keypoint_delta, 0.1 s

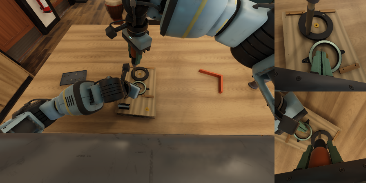R -12 286 342, -8 99 10, -60 -13 79, 37. L -11 422 284, 34 75 57, 86 -1 -51, 2. Base. Camera 471, 0 86 51, 100 0 0

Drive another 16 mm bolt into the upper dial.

R497502506480495526524505467 L499513503490505498498505493 B500500500
